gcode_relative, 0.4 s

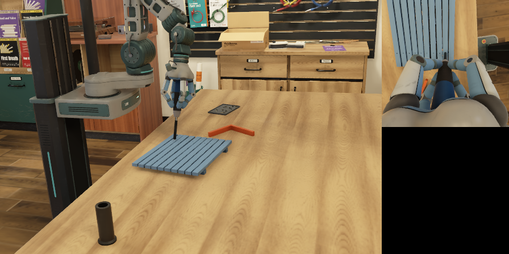R 417 -72 917, -5 -29 -96, -61 77 -20, 25, tips 0 -22 155, 21 0 155, 0 21 155, -22 0 155. Base. Camera 994 -1666 1400, -30 90 -32, 95 30 -5

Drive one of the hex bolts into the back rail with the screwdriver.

G91 G1 X0.2 Y1.0 Z6.5 A-0.7 B-0.4 C0.0 S9.8
M100 (thumb) 0.0 0.0 0.1
M100 (index) 0.1 0.0 0.1
M100 (ring) 0.0 0.0 -1.0
